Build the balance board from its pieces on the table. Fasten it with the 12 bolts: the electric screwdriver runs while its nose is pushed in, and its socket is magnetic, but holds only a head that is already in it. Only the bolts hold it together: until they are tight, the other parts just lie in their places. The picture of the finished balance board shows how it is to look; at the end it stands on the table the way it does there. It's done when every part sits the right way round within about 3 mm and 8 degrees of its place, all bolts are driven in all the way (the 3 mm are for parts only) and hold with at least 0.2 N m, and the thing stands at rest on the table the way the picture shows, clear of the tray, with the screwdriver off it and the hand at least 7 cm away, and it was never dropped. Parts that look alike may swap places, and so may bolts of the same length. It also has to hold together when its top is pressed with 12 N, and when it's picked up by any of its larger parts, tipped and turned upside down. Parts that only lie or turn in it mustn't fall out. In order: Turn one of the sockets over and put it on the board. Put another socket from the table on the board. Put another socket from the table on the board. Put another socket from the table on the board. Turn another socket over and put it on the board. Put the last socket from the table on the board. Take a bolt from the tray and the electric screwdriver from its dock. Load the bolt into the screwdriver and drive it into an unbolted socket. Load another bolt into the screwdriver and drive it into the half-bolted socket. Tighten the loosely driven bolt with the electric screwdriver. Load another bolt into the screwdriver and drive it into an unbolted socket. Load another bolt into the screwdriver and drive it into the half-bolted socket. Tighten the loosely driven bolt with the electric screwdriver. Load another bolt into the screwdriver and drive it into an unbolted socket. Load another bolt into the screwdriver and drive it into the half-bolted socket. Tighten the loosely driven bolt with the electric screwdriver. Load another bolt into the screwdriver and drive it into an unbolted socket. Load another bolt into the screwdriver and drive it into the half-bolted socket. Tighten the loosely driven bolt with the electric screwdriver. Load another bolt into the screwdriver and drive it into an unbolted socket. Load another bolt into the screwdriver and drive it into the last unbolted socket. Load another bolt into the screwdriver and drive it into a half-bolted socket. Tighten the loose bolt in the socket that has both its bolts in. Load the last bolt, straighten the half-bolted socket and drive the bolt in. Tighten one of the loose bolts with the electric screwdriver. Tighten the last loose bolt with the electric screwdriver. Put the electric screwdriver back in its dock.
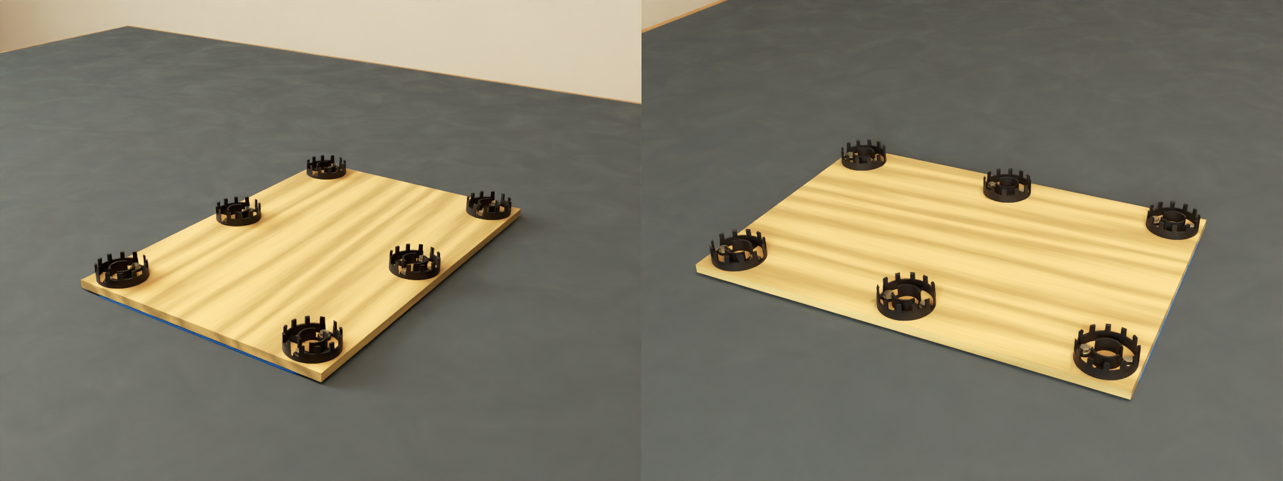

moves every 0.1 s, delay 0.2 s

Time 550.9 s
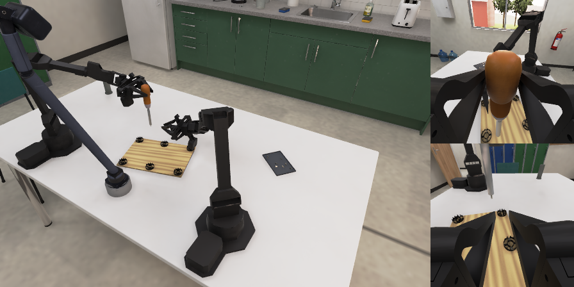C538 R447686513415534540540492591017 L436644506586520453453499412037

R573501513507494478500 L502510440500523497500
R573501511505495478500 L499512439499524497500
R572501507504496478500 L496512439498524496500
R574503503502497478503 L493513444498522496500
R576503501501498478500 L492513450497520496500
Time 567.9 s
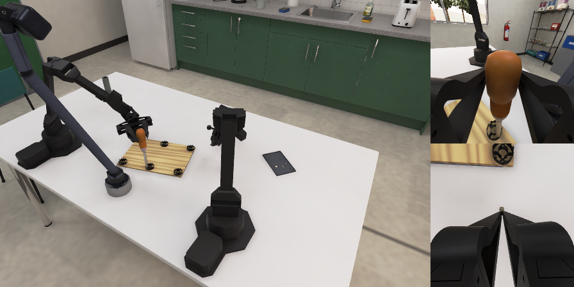C538 R497704504470593521518484597002 L428678470549520415414497450037

R431487478500501512500
R433487474499501512500
R434487470499501511500
R437490468498501510500
R443497471498501509500
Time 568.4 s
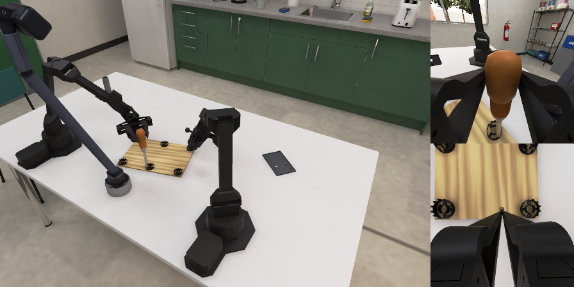C538 R470703496457588519521490597002 L428678470549521415414497450037

R451506476497501507500
R459510487499500506500
R466516495500500504500
R473518500
R479516502
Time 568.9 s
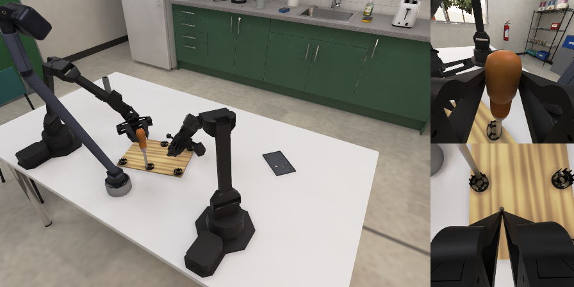C538 R449704486448584515522496597002 L428678470549521415414497450037

R485511503
R489506504
R493503503502499501500
R496501502501499500500
R497500501
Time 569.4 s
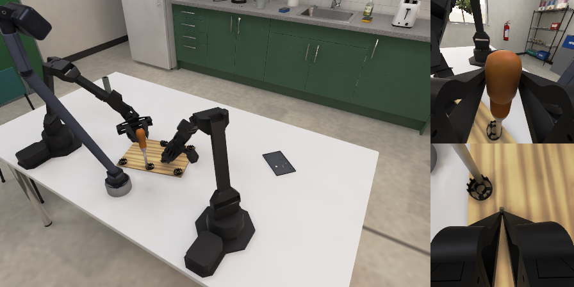C538 R442712485447584514522497597002 L428678470549521415414497450037

R497499501
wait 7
L504481499499500495500
L504477499
L505473499499500494500
L505468499
L505463499
